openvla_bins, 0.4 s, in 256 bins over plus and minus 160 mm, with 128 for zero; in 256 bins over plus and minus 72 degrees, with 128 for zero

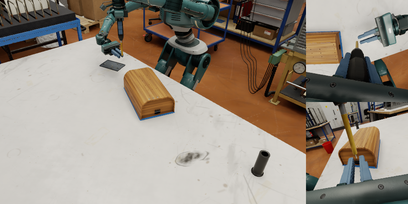R -197 -278 1491, 65 58 -48, -75 39 -54, 12. L -180 -395 1383, -1 80 60, -10 -60 79, 31. Base. Camera 1586, 1 -80 -60

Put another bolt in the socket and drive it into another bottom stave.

115 120 143 137 132 126 40 146 145 106 128 128 128 0 128 128 128
